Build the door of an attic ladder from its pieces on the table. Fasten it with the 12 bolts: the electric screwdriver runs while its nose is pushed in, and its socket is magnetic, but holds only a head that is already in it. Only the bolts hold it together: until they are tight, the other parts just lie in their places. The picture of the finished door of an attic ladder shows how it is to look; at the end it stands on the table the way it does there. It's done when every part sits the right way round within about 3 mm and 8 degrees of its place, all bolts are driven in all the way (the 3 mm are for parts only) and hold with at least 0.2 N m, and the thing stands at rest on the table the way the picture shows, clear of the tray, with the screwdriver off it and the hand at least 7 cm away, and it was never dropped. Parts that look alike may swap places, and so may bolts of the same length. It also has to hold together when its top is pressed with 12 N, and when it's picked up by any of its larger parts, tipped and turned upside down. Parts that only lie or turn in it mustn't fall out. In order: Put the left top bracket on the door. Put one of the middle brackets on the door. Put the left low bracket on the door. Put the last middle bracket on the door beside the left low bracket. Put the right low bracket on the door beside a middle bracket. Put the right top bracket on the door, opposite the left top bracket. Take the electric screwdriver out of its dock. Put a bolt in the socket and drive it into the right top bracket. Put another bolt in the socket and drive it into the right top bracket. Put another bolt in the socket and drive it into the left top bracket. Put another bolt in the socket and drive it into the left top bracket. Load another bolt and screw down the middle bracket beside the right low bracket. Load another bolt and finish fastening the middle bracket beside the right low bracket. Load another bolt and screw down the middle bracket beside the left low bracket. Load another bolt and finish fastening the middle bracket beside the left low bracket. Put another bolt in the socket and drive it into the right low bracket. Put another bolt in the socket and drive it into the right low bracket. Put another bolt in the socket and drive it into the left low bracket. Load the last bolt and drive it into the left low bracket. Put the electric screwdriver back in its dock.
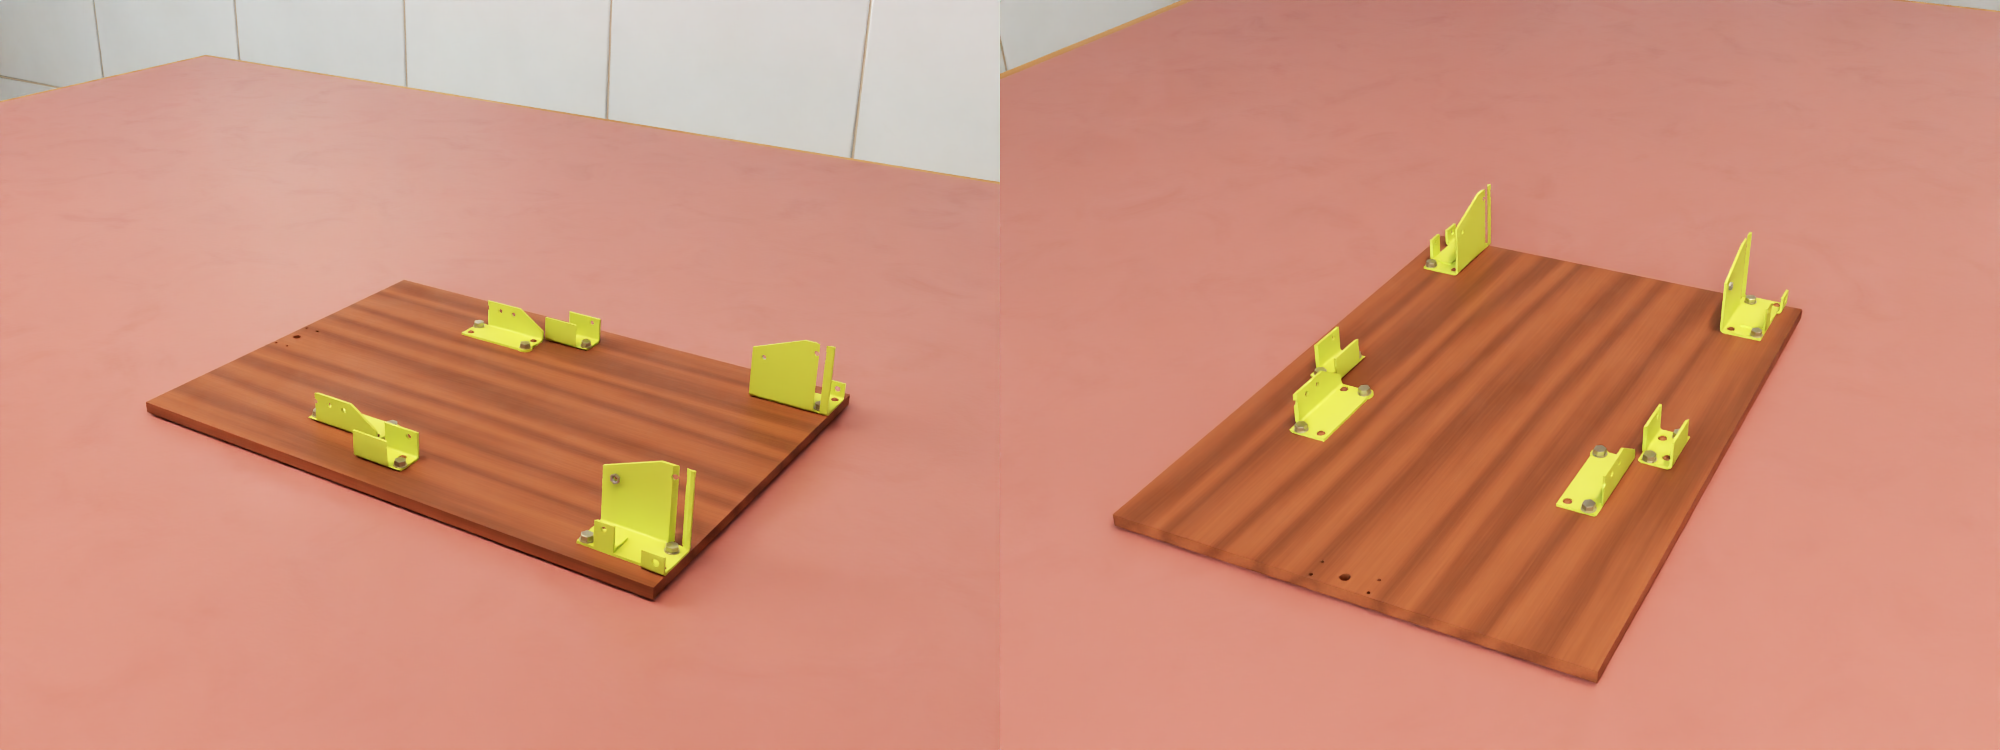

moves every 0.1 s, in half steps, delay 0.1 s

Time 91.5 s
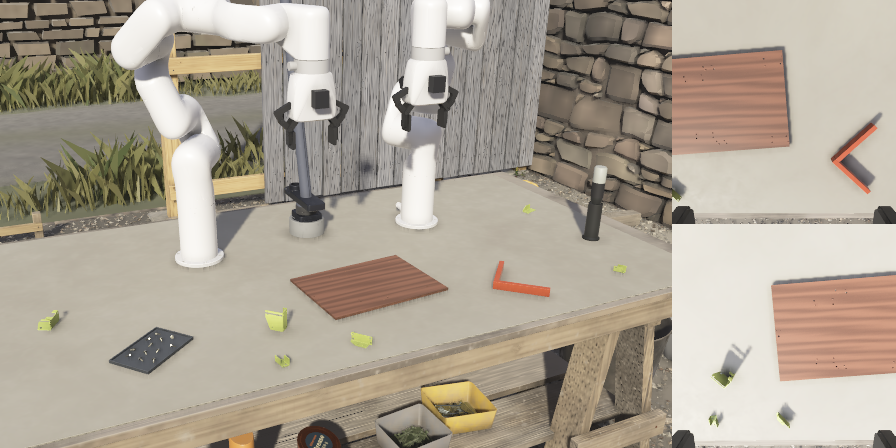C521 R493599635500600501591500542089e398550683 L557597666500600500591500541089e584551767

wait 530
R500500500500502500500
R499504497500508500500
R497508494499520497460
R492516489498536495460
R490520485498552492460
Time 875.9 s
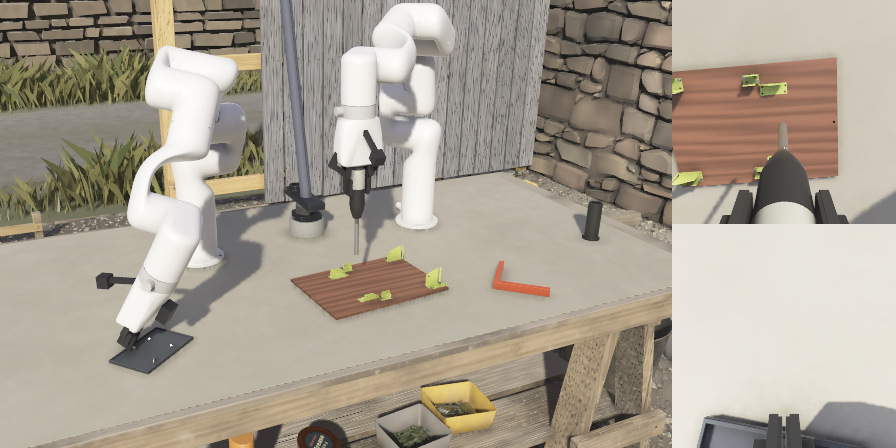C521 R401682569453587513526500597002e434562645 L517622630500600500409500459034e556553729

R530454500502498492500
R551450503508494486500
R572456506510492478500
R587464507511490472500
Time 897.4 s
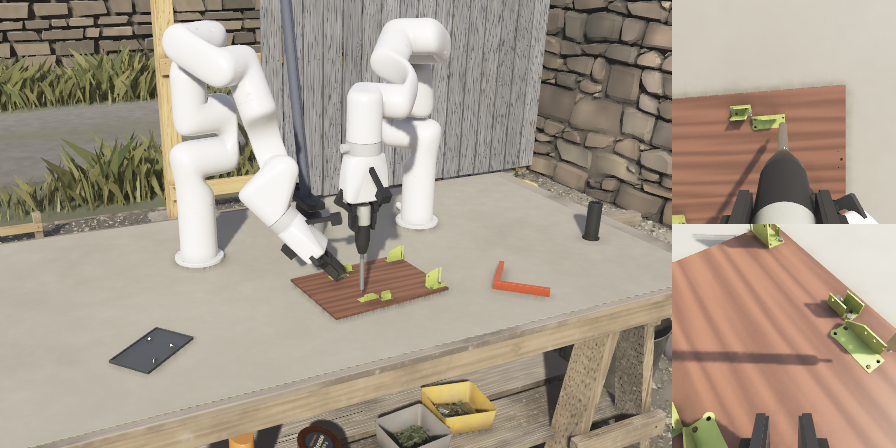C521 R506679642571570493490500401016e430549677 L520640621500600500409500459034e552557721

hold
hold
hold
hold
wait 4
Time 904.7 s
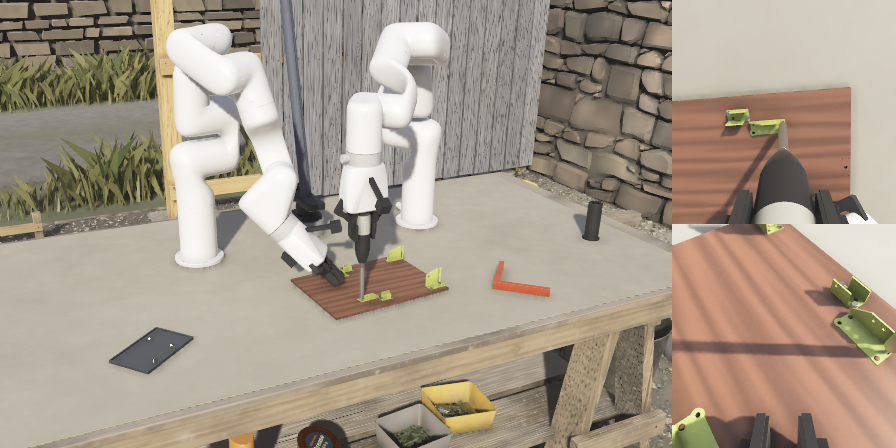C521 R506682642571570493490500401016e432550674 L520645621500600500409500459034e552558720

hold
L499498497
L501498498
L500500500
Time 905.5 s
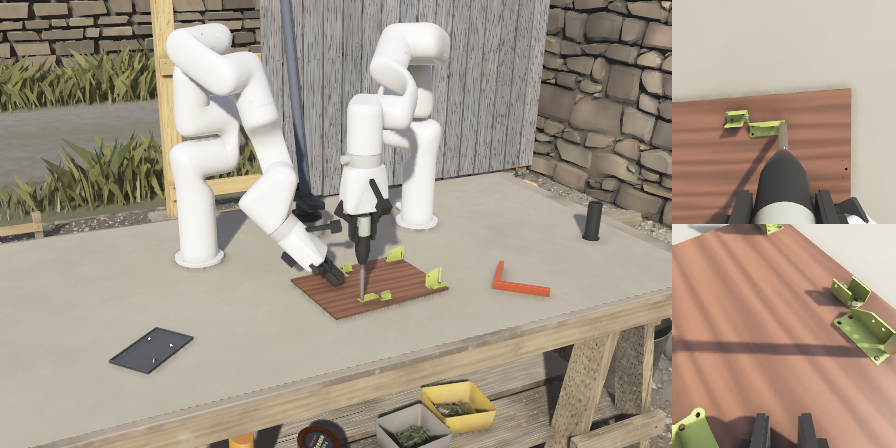C521 R506682642571570493490500401016e432550674 L520646621500600500409500459034e552558720

L500498500
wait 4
L500500500
R496508503 L500504500
L499506502
R496510503 L501508503
L501512503
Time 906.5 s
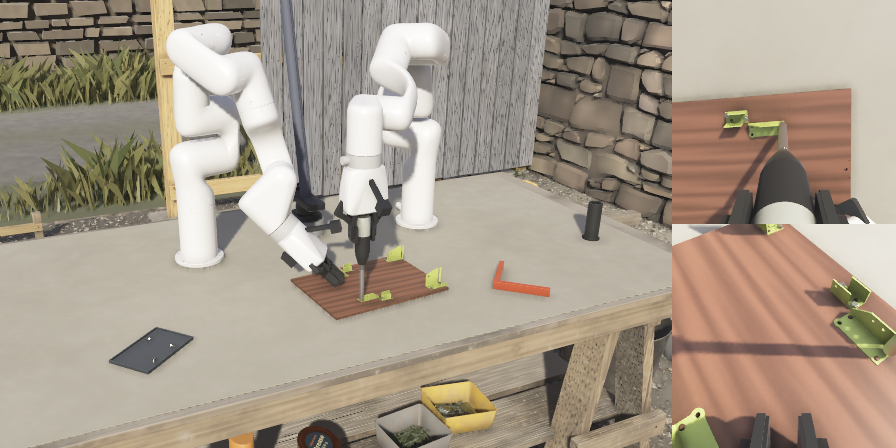C521 R506682642571570492490500401016e432550674 L520646621500600500409500459034e552558720

L501514503
L501514503
L503514504
hold
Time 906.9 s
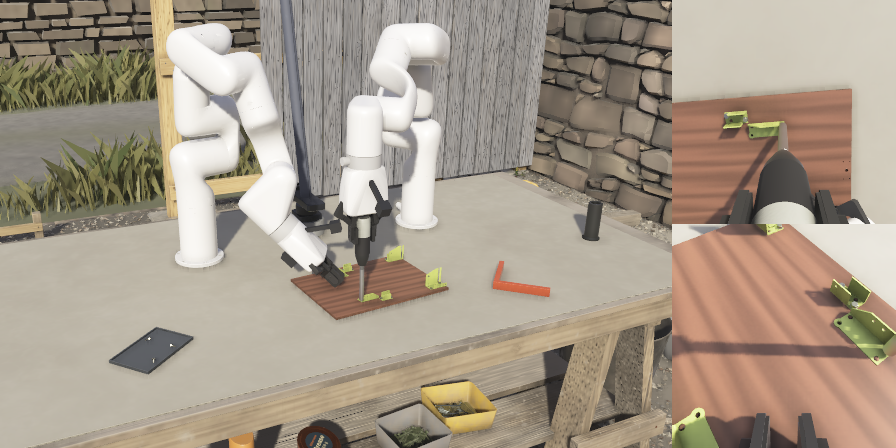C521 R506682642571570492490500401016e432550674 L520647621500600500409500459034e552558720

hold
L501512503
hold
hold
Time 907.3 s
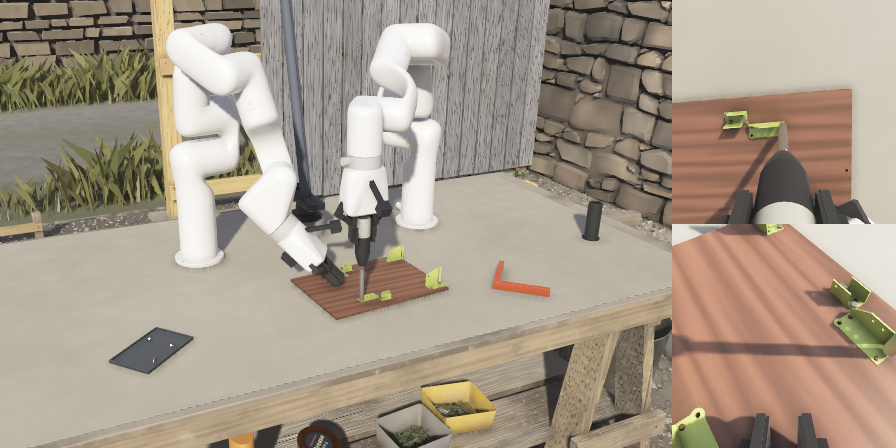C521 R506682642571570492490500401016e432550674 L520647621500600499409500459034e552558720

hold
hold
L503514504
hold
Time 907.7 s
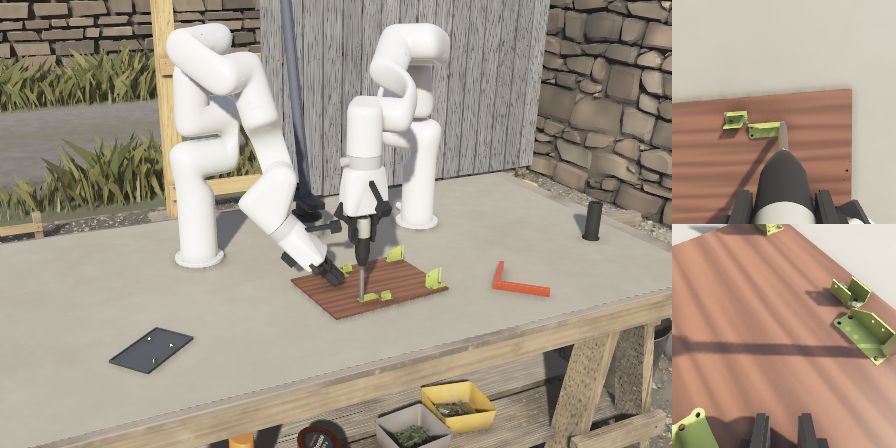C521 R506682642571570492490500401016e432550674 L520647621500600499409500459034e552558720

L503516504
hold
hold
hold
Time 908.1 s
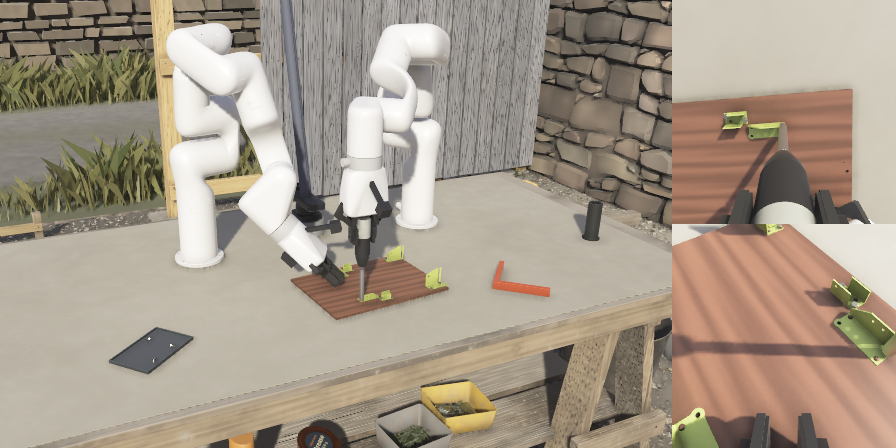C521 R506682642571570492489500401016e432550674 L520647621500600499409499459034e552558720

hold
hold
hold
L501516503
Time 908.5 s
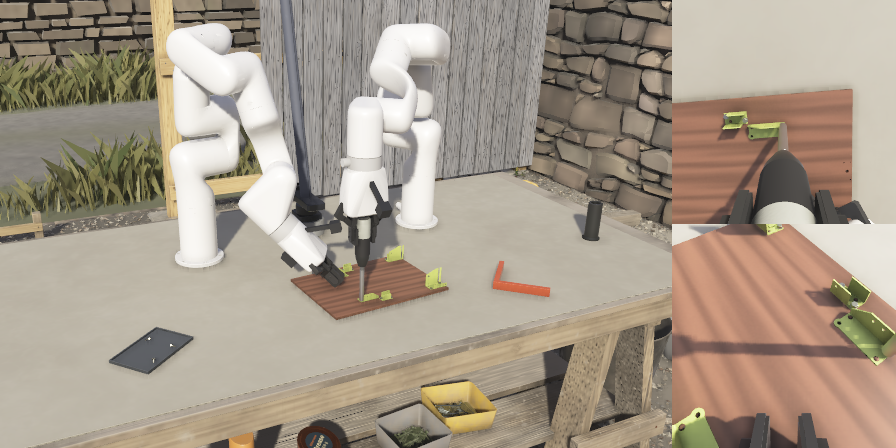C521 R506682642571570492489500401016e432550674 L520648621500600499409499459034e552558720

hold
hold
L502514505
hold
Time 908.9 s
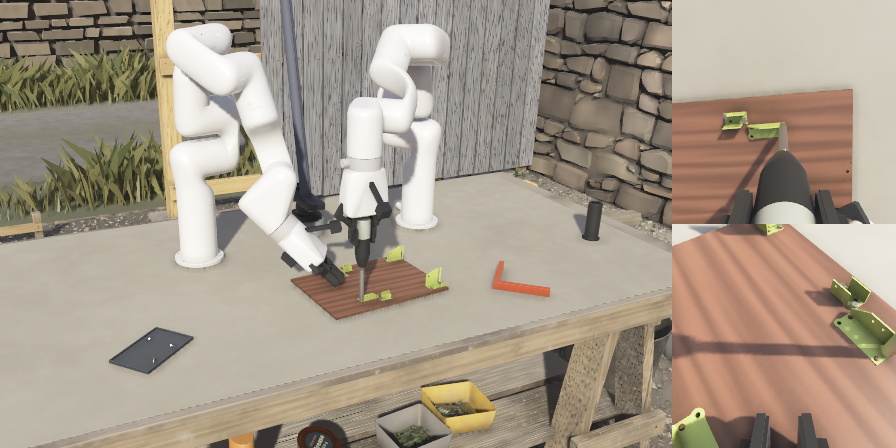C521 R506682642571570492489500401016e432550674 L520648621500600499409500459034e552558720

hold
hold
hold
hold
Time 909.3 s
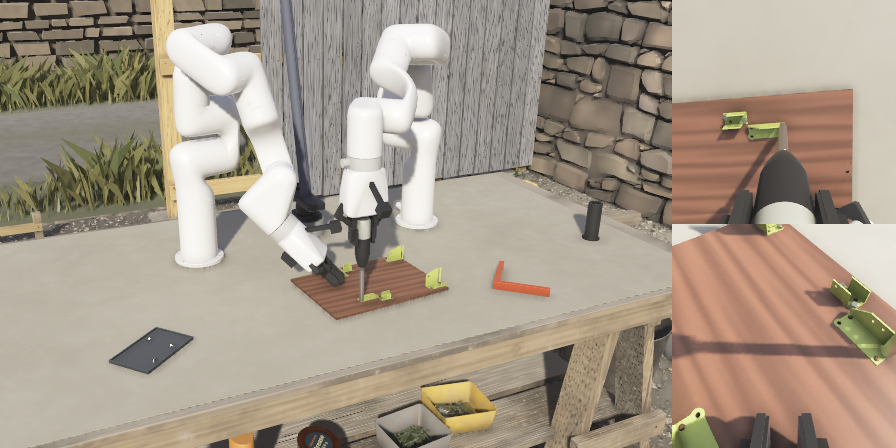C521 R506682642571570492489500401016e432550674 L520648621500600499409499459034e552558720

L501514503
hold
L503516504
hold
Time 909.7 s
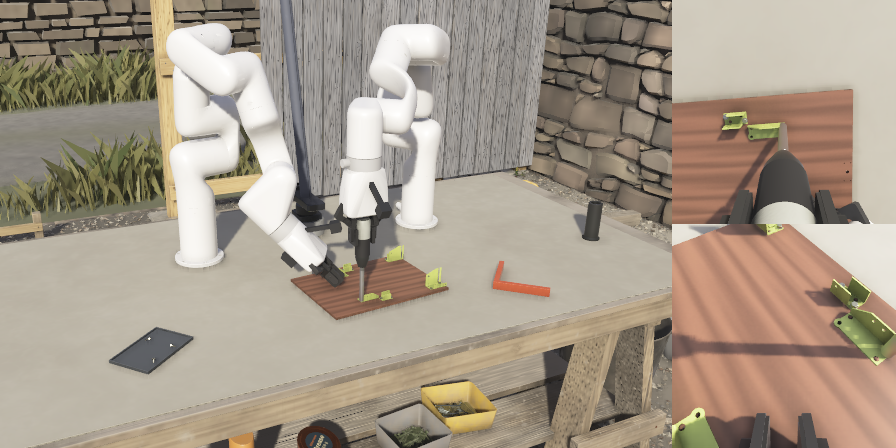C521 R506682642571570492489500401016e432550674 L520648621500600499409499458034e552558720

hold
hold
hold
hold
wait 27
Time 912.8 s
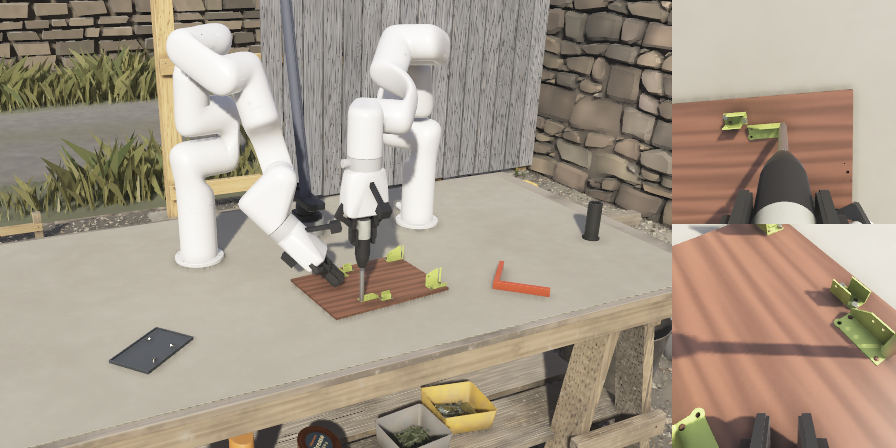C521 R506682642571570492489500401016e432550674 L520648621500600499409499459034e552558720

hold
hold
hold
hold
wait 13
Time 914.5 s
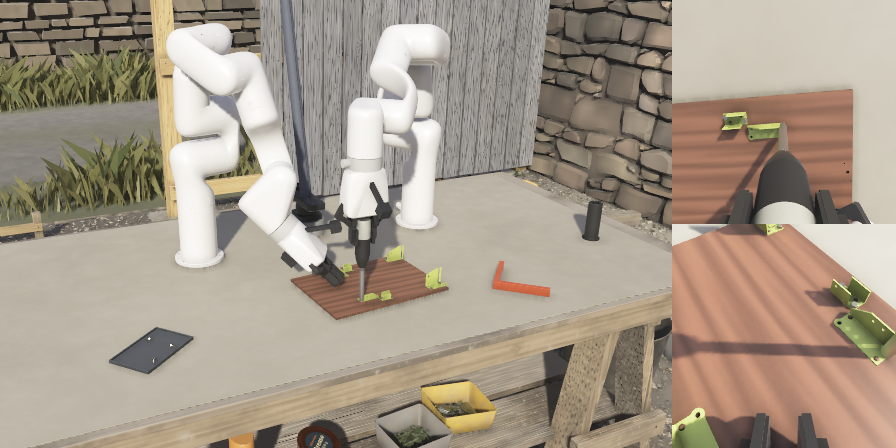C521 R506682642571570492489500401016e432550674 L520648621500600499409499459034e552558720

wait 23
L501512503
L501510503
L501506503
L501502503
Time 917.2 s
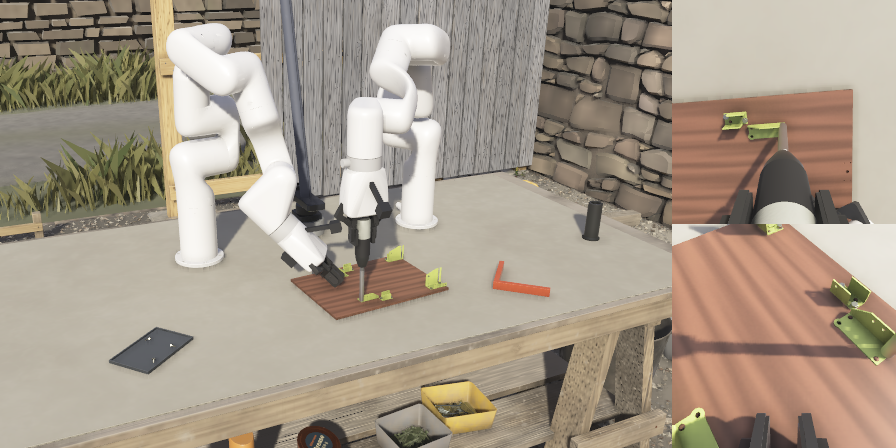C521 R506682642571570492489500401016e432550674 L520648621500600499409499459034e552558720

L501496503
L502494501
L500490500
L500486500
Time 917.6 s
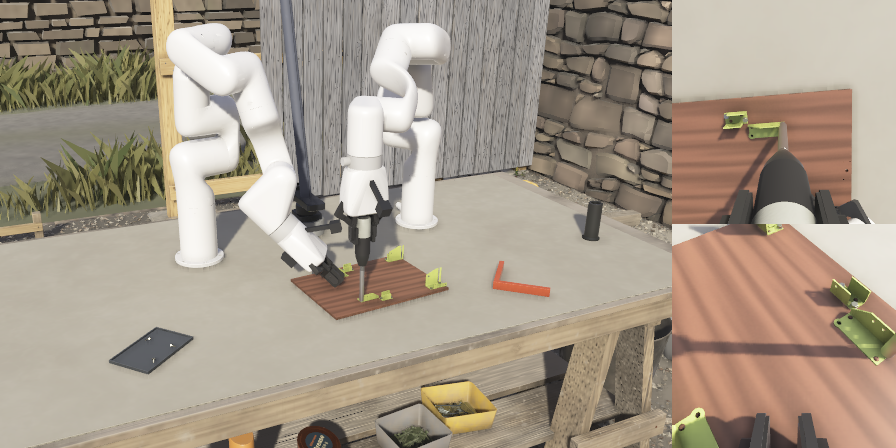C521 R506682642571570492489500401016e432550674 L520647621499600499409499459034e552558720

L500478500
R496508503 L499470502
R496496503 L499460502
R495478502 L497442501
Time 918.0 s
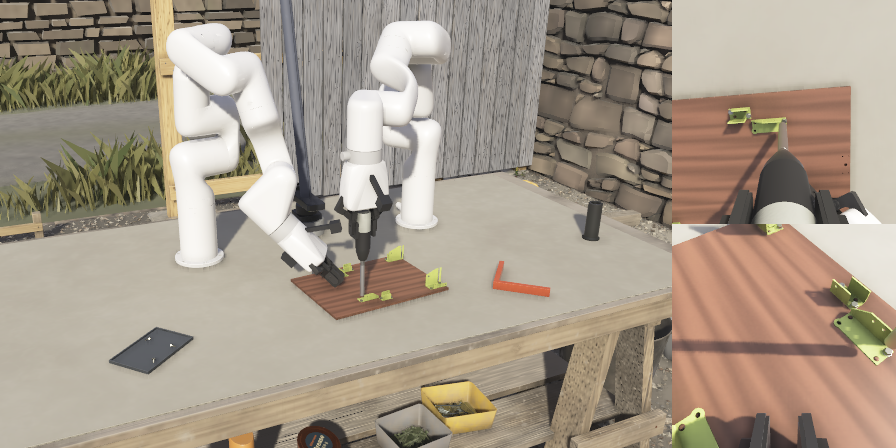C521 R506682642571570493489500401016e432550674 L520642622500600500409500459034e552557721

R493456492 L498428504
R487442479499498502500 L499416506
R474448460502500505500 L495412509
R464456441502500505500 L492412514
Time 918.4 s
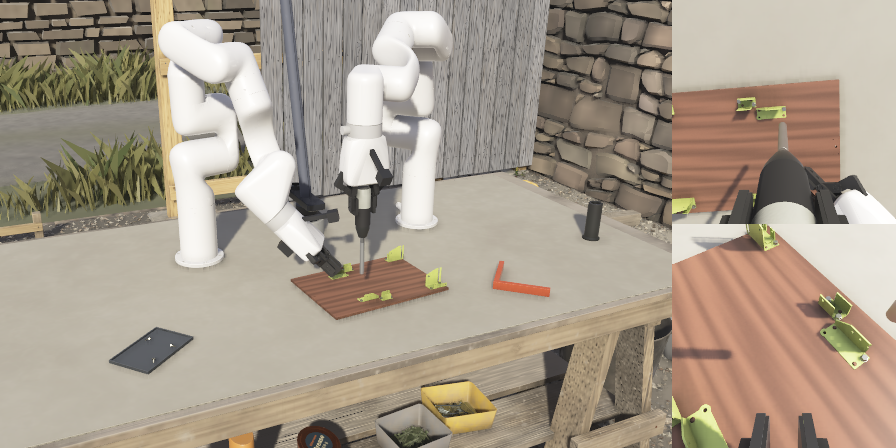C521 R503672638570571493490500401016e424548685 L520625623500600499409500459034e554555724

R453470428501500507500 L491434520
R445480417501502507500 L490456522
R443488416501502507500 L490490522
R437496415501502507500 L491516520
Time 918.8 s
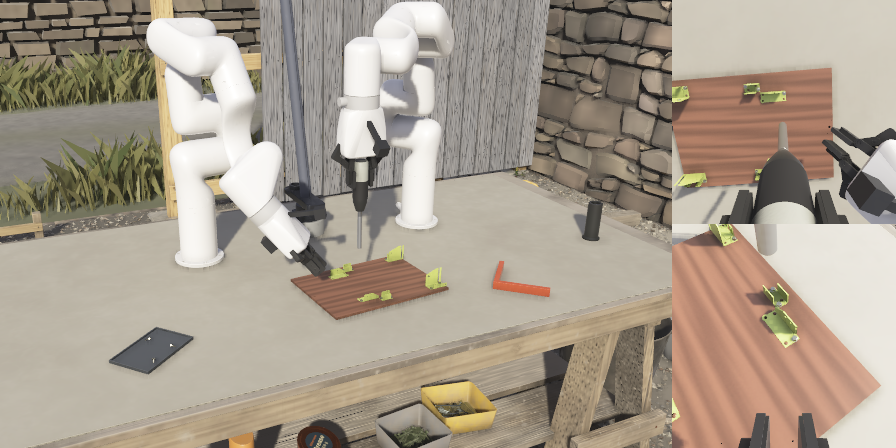C521 R492667622566575493489501401016e420548686 L518616627500600500409500459034e555554727

R434498418501500507500 L496528516
R430500420501500507500 L500526509
R425500424501500507500 L500514504
R423502428501502507500 L499506502
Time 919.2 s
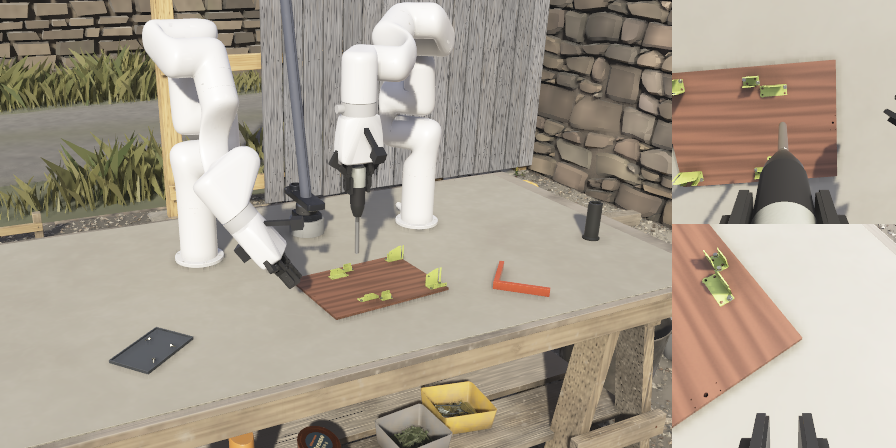C521 R478667605562578494489501401016e421548680 L517622630500600500409500459034e556553729

R422500430501502507500
R420500433501502507500
R414500437501502507500
R414502445501500507500
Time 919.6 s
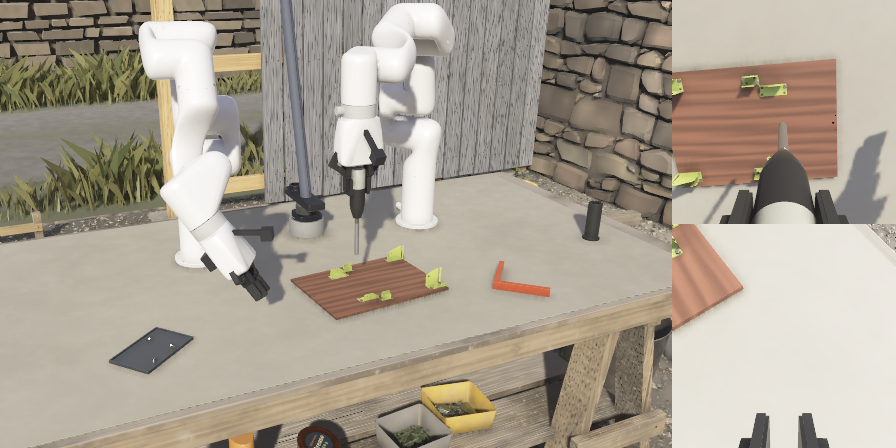C521 R461667591558581493488501401016e420549673 L517622629500600500409500459034e556553729

R409502445500500509500
R407502449501500507500
R405508452502502508500
R404514454502502508500
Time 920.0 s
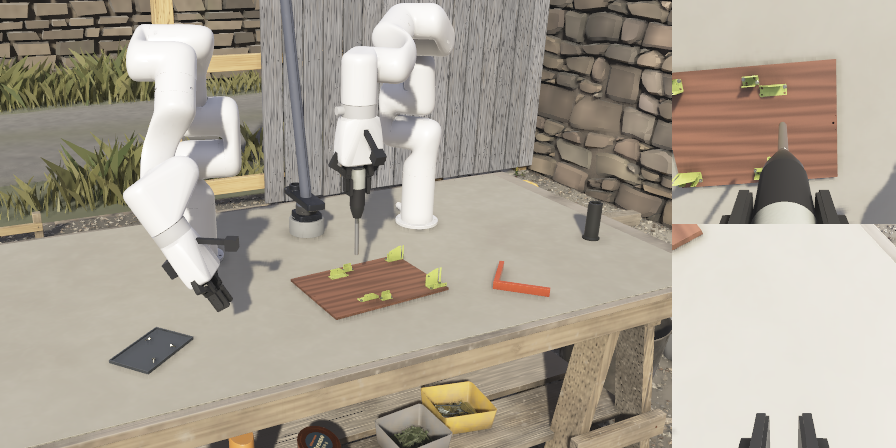C521 R441668581553585493487500401016e419550666 L517622629500600500409500459034e556553729

R417526461501500507500
R421536465499502506500
R447542475500500504500
R465540481
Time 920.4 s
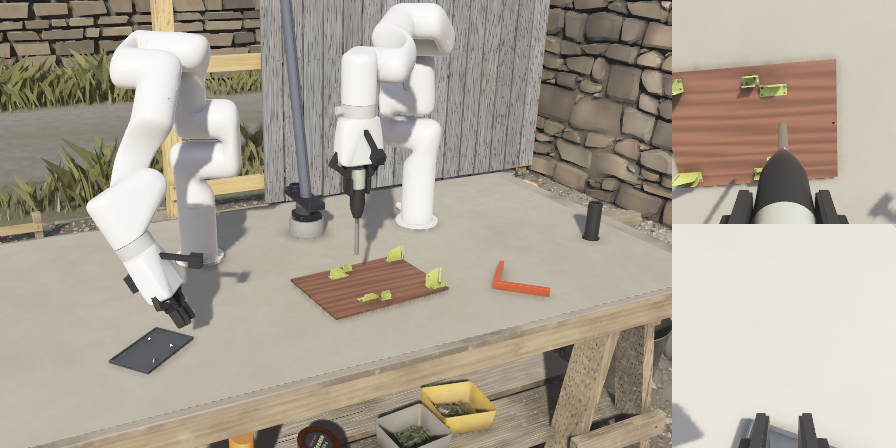C521 R426675573549587493487500401016e417554656 L517622629500600500409500459034e556553729

R481534489501500503500
R496522495
R504512497
hold
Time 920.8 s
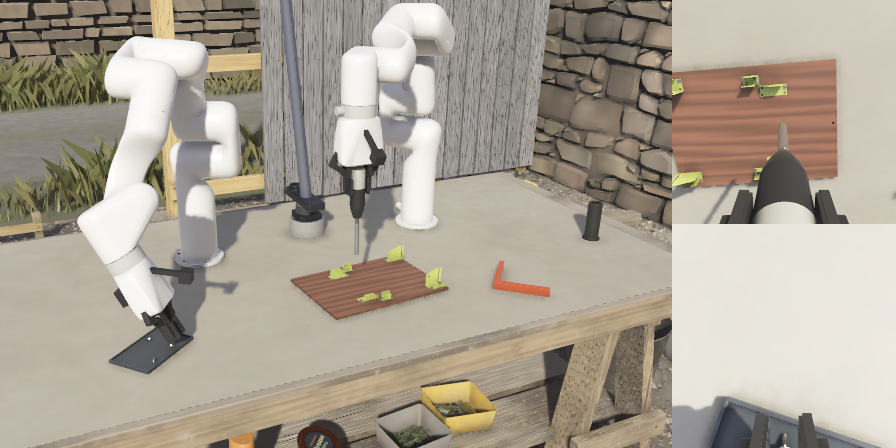C521 R424680572548587494487500401016e417556651 L517622629500600500409500459034e556553729

hold
hold
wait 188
R500500500500500500493
R500504500
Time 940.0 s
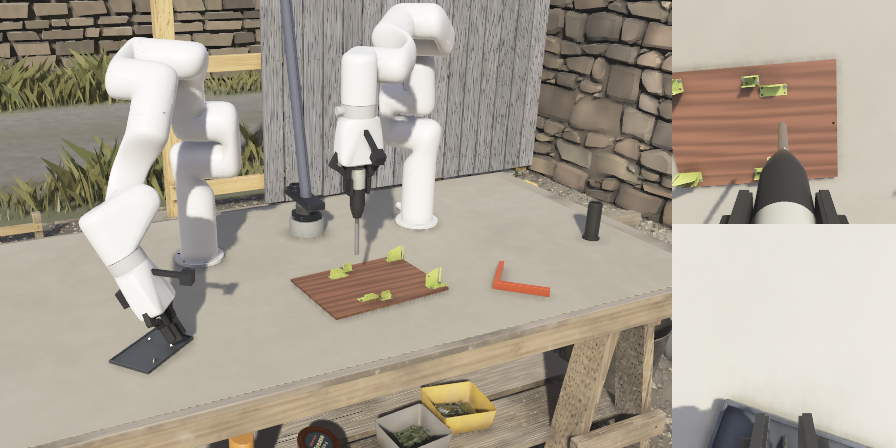C521 R424680572548587494487500401016e417556651 L517622629500600500409500459034e556553729

R503510499
R505514498
R505510498
R504508497
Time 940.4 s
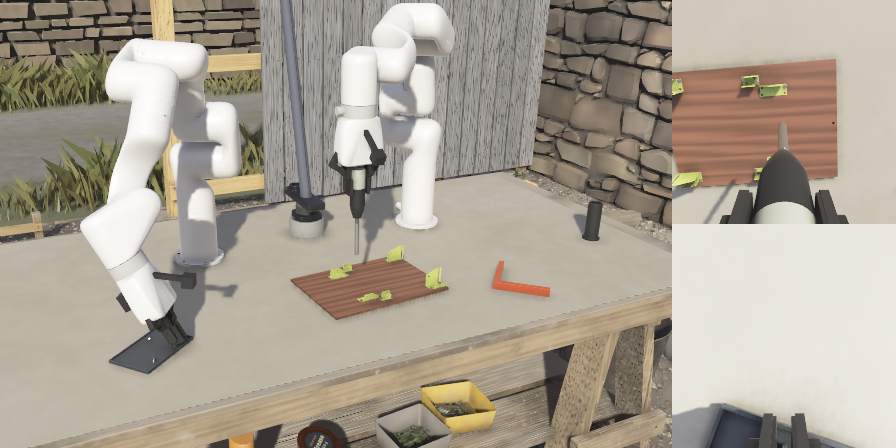C521 R425682572548587494487500401008e417557649 L517622629500600500409500459034e556553729

R503506499
R503506499
R502504501
R502504501
